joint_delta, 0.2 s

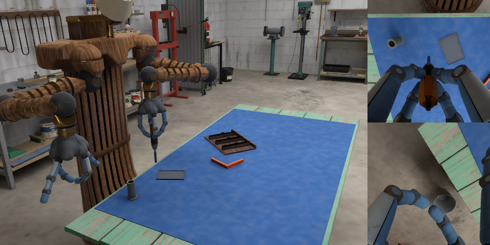R joints 98 86 -79 97 87 -101 -11, 469 -743 289, 0 0 -100, 99 17 0, 6, tips 0 -13 163, 136 0 166, 0 13 163, -146 0 157. L joints -2 88 -82 108 89 -98 64, 439 -220 280, 2 -1 -100, -70 71 -2, 24, tips 0 20 179, 21 0 178, 0 -24 179, -21 0 178. Torso joints 301. Base. Camera 1338 -1448 866, -48 81 -33, 87 50 -3

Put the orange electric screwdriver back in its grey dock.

R501495495501495504499501t500500500i506500495m500499499r500500500 L438496499446483507505485t503472483i470499481m501537475r528500483 T509 B500500500
